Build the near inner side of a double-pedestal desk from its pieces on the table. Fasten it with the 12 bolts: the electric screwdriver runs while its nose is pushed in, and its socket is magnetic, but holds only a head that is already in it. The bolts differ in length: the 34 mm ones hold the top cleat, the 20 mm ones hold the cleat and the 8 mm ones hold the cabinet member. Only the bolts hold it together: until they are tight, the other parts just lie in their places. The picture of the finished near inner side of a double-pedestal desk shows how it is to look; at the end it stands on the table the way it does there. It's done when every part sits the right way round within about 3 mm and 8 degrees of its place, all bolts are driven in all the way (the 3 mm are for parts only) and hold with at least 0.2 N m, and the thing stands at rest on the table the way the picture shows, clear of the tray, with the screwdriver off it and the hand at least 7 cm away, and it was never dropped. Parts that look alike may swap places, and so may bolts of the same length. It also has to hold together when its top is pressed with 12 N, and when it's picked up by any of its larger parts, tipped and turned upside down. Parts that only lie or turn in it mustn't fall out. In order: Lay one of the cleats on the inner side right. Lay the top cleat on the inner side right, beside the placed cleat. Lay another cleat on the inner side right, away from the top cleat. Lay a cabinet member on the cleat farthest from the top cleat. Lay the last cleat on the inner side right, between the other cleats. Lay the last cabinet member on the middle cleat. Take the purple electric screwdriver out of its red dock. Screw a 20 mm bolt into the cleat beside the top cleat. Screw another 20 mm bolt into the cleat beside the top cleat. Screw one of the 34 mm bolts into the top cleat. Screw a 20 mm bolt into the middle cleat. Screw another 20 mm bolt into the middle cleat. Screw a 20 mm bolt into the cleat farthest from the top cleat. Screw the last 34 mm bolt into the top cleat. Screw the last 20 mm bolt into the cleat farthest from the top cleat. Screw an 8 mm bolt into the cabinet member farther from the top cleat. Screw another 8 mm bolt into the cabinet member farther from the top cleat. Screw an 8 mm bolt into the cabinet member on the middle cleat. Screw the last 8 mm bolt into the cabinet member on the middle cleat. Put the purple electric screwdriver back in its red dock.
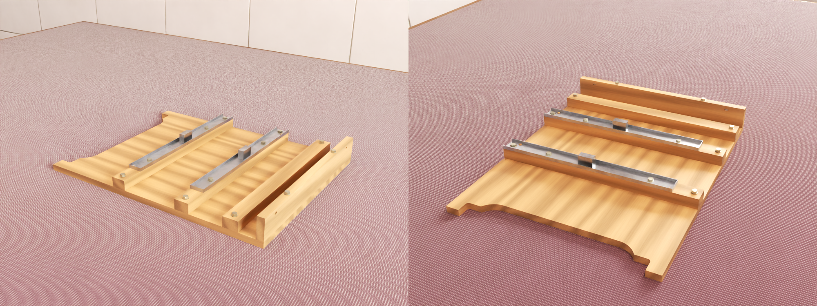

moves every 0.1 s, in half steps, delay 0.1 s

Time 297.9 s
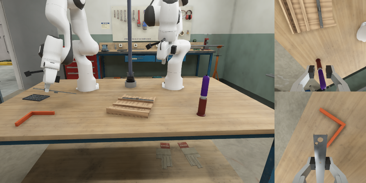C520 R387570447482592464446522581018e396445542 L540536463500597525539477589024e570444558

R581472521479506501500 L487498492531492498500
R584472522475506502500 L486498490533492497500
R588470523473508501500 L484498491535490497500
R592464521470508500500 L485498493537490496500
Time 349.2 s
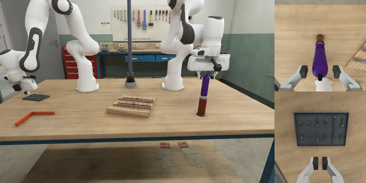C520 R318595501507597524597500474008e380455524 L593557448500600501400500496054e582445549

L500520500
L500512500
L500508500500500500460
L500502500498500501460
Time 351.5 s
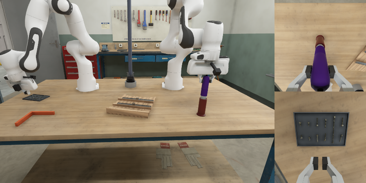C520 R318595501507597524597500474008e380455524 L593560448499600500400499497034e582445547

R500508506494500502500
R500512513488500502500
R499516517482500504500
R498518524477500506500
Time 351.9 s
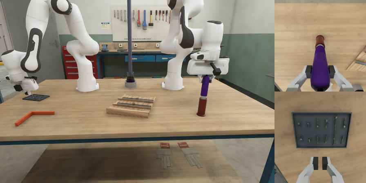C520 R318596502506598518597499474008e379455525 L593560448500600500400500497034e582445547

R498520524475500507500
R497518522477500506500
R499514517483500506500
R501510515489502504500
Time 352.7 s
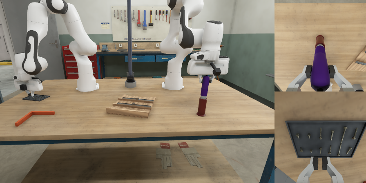C520 R318601509500600498597500475008e371455530 L593560448500600500400500497034e582445547

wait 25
R502502499
R501504497
R502510499
R500512500500502500500
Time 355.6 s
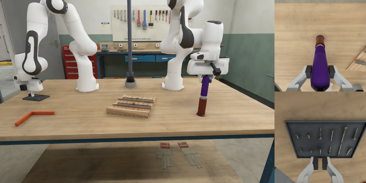C520 R318602508500600498597500475008e371456529 L593560448500600500400500497034e582445547

R500516500
R500516500
R500516500
R500512500
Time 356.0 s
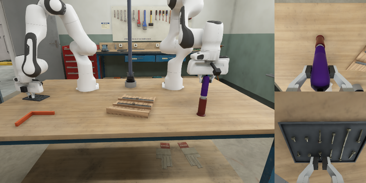C520 R318605509500600499596500474008e368458528 L593560448500600500400500497034e582445547

R500508500
R500504500
hold
R500500500500500500492
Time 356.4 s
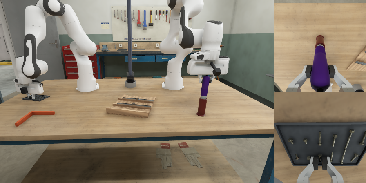C520 R318606508500600498596500474008e367459527 L593560448500600500400500497034e582445547

hold
hold
hold
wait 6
Re487498517
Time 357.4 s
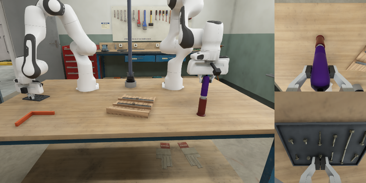C520 R318606508500600498597500474002e367459527 L593560448500600500400500497034e582445547

hold
hold
R500500500 L500500500
hold
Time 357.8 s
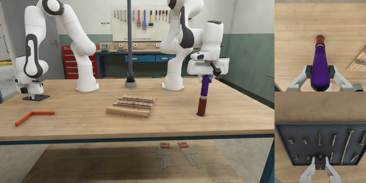C520 R318606508500600498597500474002e365458529 L593560448500600500400500497034e582445547

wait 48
L500498500
R500498500 L500496500
R502490499 L500488500
R503480497 L499474498
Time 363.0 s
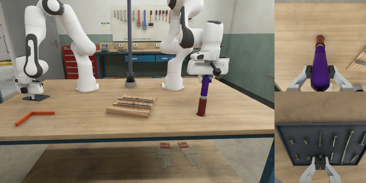C520 R318606509500600498596500474002e365458529 L593560448500600500400500497034e582445547

R510470492499502498500 L499458498
R525468487504504494500 L500442500
R543466477508506493500 L500430500
R563472468511510490500 L502424499
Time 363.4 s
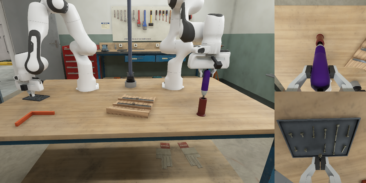C520 R324599506503600501596497471002e374453532 L593549448499600500400499496034e584444554

R578476463513512487500 L500422500
R589480457514512485500 L494424502
R595480455514512485500 L480434505501500502500e500496532
R594484453516512484500 L461450509499500504500
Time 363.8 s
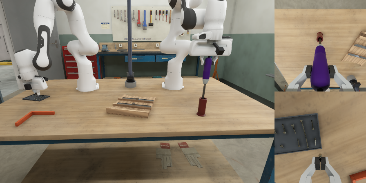C520 R341595497513599509592492461002e383449535 L592534448499600500400499496034e586443561

R594484453516510486500 L442468516499500509500
R595486457516510486500 L420486521499500511500
R596486459516510486500 L407498523500500513500
R595488463518510485500 L398502524500500513500
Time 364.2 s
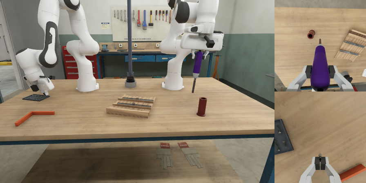C520 R359592489521596518588489453002e388448535 L579530451493600499400493496034e586442566

R596488465519510487500 L398502524501500515500
R595492470519510487500 L398502522501502515500
R598492471521510487500 L398502522499502515500
R600492472521510488500 L398504522499500515500
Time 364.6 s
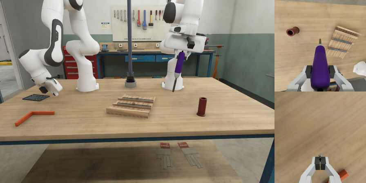C520 R381590482532590531582490444002e393449532 L555531457482598499402482497034e585442569

R600490472520510489500 L396504523499500515500
R601490474521510488500 L396506525501500515500
R602492476521508488500 L398506524500500513500
R604492477522508490500 L400504524498500513500
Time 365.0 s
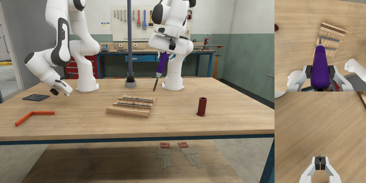C520 R399588477539583540578494438002e396450528 L536532461474596499404474496034e584442569

R602492478522508490500 L398502524499502515500
R600490478525508492500 L399502526501502515500
R602492482525506492500 L401502525501500515500
R602492484525506492500 L410500520498500513500
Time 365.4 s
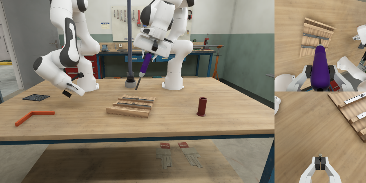C520 R423586473545572553574503433002e402455520 L512533467463593499407463497034e580442567

R603494486525506492500 L425498517499500511500
R604496488525506493500 L451496512499500509500
R606498489526504495500 L473498507
R605502492528504495500
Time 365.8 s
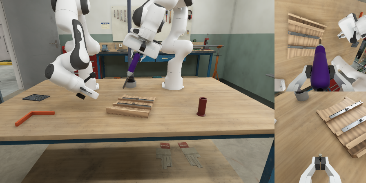C520 R442585471549561562572512432002e406459514 L501533470458591498409458497034e578442565

R603502492528504495500
R603498492528504495500
R601494493526502495500
R590492497524502496500 L500498500
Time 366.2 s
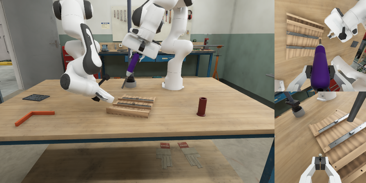C520 R466584470551545574571526435002e413469504 L500534470458591498409458497034e578442565

R573492498520502497500
R552494497514502497500
R533496497508502499500
hold
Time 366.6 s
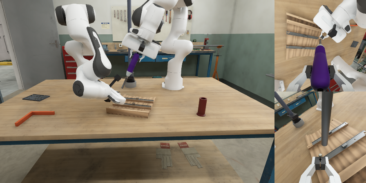C520 R477583470551536578571533438002e416474500 L500534470458591498409458497034e578442565

hold
R500500500499500498500
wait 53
R500500500500500500505
R502498499
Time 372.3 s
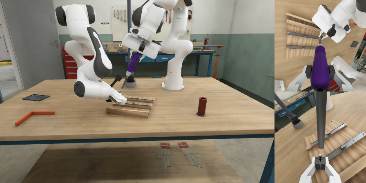C520 R478583469552536578571532438002e416474500 L500534470458591498409458497034e578442565

R503496501
R505492502
R506488500
R508486497
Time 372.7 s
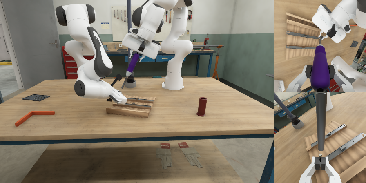C520 R479582470552536578571533438002e416474501 L500534470458591498409458497034e577442565

R508486497
R508486499
R506486500
R504488501
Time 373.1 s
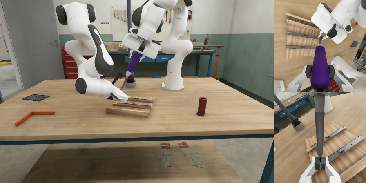C520 R480579469551536578571532438002e417473502 L500534470458591498409458497034e577442565

R504490501
R504490501
R506490500
R506490500
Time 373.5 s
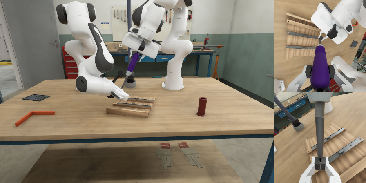C520 R481577469551536578571533438002e417471503 L501533470458591499409458497034e578442565

hold
hold
hold
R502496499
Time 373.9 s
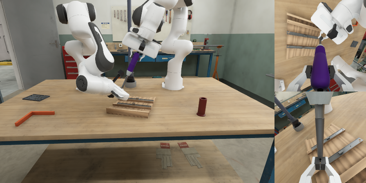C520 R481577469551537578571533438001e417471503 L501533470458591499409458497034e578442565

R502498499
R500500500
R500502500
R500502500
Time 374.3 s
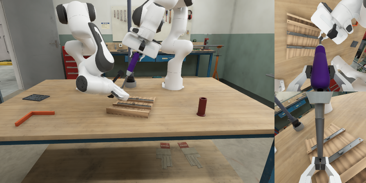C520 R481577469551536578571533438002e417471503 L501533470458591499409458497034e578442565

R500502500
hold
hold
hold
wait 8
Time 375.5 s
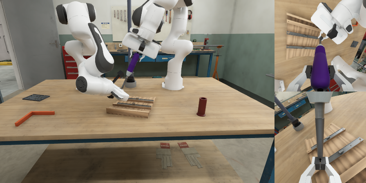C520 R481578469551536578571532438002e417472502 L501533470458591498409458497034e578442565

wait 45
R500500500500500500514
R500500500500500500508
hold
hold
R500500500500500500497
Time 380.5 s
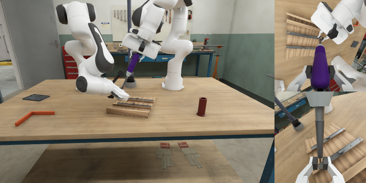C520 R481577469551536578571532438011e417472502 L500534470458591499409458497034e577442565

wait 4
R497500499
R496498493
R494496487
R487494481 L500498500
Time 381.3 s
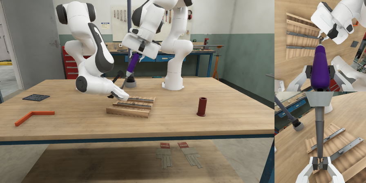C520 R481577469551537578571532438010e416472502 L500534470458591498409458497034e577442565

R476490474 L499500503
R461490471496502499500 L490504501504502494500
R443494475487502498504 L472512499506502485500
R429502490480500498500 L448512490502502482500
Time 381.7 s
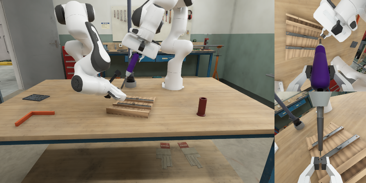C520 R476576464552538577571532437005e415472502 L499534470459591498409459497034e577442564

R413506498476500498500 L428516487500500477500
R403506506472500499500 L413520481499500473500
R398502512470500500500 L407524481501500472500
R397500514469498502500 L408526479501502472500
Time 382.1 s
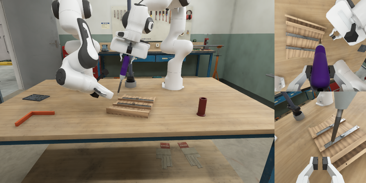C520 R459576463553549569571519432009e409465507 L486537467476597499403476496034e567445554

R398502512469496502500 L411526480500502475500
R400504511472496503500 L425528485499500479500
R400508515472494505500 L446528491499500485500
R399508520472494505500 L468524494499500492500
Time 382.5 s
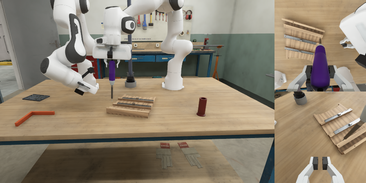C520 R437577466552563558572504431009e404456517 L468543463496600500400496496034e553453540

R401512525472494505500 L486516496e479512494
R401514525472494505500 L497508499
R403516525473492507500
R401514525474492509500
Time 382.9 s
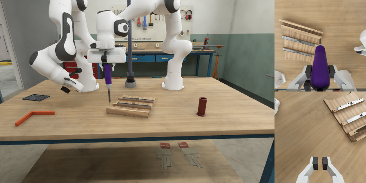C520 R414580471548576544575491435009e398450528 L464548462500600500400500496034e548456538

R400516528474492509500
R400516530475492508500
R403518533476490510500 L500498500499500498500
R406516534477490512500
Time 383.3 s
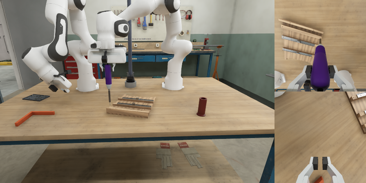C520 R395582476542584533579484441009e395448533 L464548462500600500400500496034e548456538

R407516538477490512500
R407518538477490512500
R407520538477488512500
R410520539477488514500
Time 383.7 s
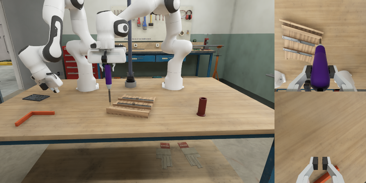C520 R376586484534592521585480450009e392446539 L464548462500600500400500496034e548456538

R411522543479488513500
R411524543479488513500
R410526546480488515500
R414526544482488517500
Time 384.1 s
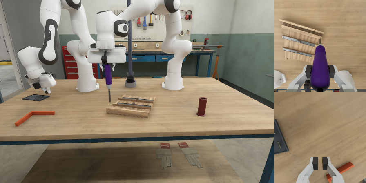C520 R357590492525596508590480462009e388446540 L464548462500600500400500496034e548456538

R419530542484488514500
R432532536486490513500
R448534528489494510500
R468528517494496508500
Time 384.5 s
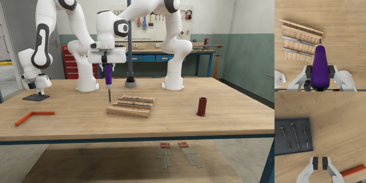C520 R340596501516599498595484473009e382449536 L464548462500600500400500496034e548456538

R484522510
R494514502
hold
hold
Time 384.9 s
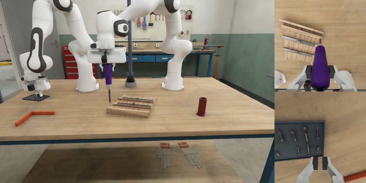C520 R336601504512599495596487475009e377452531 L464548462500600500400500496034e548456538

hold
R500500500
hold
hold
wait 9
